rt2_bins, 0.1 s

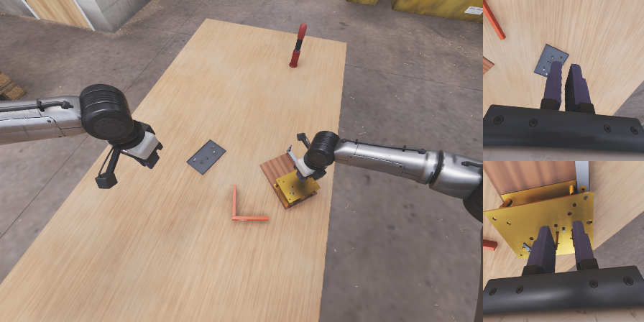R 505 -214 98, 0 0 -100, 46 -89 0, 25. L 448 248 284, 0 0 -100, 34 94 0, 9. Base. Head 2 62. Camera 224 2 713, 47 2 -88, 3 -100 0

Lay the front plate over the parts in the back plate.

0 128 128 127 128 128 128 255 128 128 127 128 128 128 229 128 128 128 128 128
